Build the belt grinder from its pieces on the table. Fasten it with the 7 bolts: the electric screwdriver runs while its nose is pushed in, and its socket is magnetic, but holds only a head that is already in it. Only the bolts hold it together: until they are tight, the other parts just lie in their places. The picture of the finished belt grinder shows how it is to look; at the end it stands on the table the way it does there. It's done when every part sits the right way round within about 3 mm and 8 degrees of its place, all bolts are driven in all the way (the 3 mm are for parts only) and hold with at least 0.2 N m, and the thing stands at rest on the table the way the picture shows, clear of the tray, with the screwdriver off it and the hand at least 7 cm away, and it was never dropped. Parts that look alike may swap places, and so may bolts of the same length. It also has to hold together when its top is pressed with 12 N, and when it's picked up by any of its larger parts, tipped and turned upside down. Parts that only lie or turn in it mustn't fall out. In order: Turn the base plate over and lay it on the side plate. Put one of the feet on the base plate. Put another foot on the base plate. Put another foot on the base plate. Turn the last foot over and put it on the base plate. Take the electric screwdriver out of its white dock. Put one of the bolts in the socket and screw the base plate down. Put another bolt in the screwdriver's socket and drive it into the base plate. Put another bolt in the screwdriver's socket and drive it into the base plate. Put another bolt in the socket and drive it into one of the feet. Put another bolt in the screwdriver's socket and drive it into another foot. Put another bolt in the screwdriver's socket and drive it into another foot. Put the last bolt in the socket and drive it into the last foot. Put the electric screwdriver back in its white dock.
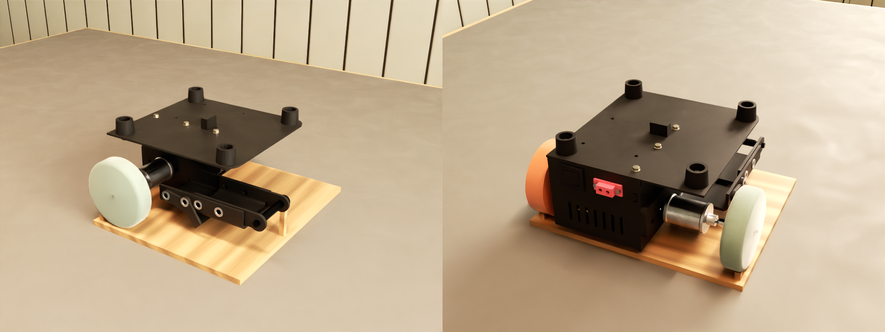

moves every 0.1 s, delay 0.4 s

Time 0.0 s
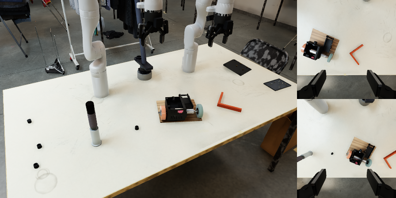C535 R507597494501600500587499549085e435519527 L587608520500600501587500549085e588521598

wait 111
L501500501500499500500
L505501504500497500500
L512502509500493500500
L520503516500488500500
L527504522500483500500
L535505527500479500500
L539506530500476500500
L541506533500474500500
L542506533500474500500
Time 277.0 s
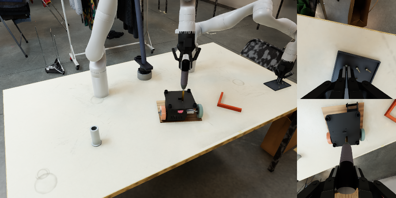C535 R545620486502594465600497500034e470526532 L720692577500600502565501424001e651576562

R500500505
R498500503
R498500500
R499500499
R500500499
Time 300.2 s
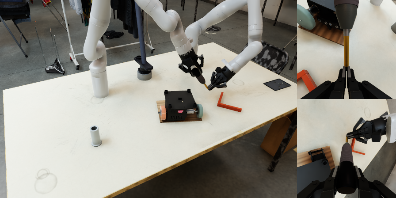C535 R565642510550586508586451487034e462527508 L593680533434574488460478589002e643552581

R500500501
hold
hold
hold
hold
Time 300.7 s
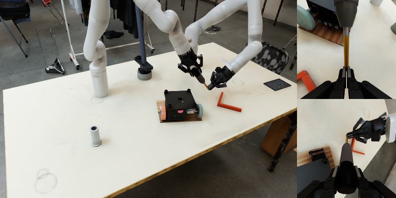C535 R564642510551585509585450487034e460527507 L592680533433574489460478589001e643552581

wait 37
L498500499500500501514
L498500499500500501506
hold
L499499500
hold
R500498499 L502499501
R499497500 L503497501
R497494498 L508494503500500499500
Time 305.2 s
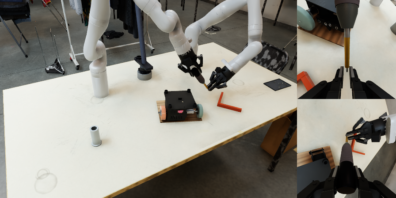C535 R564642510551586508586450487034e461527507 L592680533433573489461477589011e643552581

R496491496499500500500 L513492506
R494486494499500501500 L521492512500500497500
R492481494498500503500 L527494519500500496500
R491476493496500505500 L532497525501500494500
R492473495495500506500 L537500530501500493500e493488517
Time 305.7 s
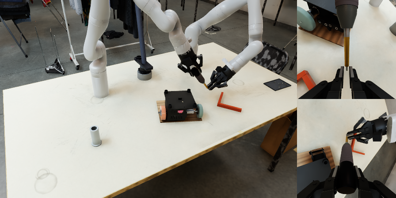C535 R563641510551585509586450487034e460527507 L593678533433573489460477589012e643551582

R491473495494500507500 L539502533501501492500
R492473494494500507500 L539503534502501492500
R493474494493500507500 L539504534502500492500
R493475494493500507500 L540505534502500492500
R493476495494500507500 L540505533502500491500
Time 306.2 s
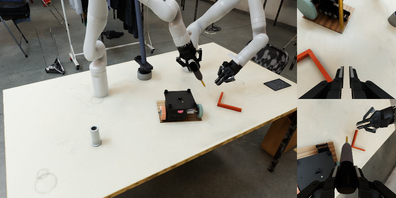C535 R559631507545589504589455490034e455524513 L608676544440579489458481589012e640545591

R493476494494500507500 L540504531502500491503
R494479495494500507500 L543502527502500491503
R493483494493500508500 L546501521502500492503
R493488493493501508500 L549501513502500492503
R492492493493500508500 L550503509502500492495
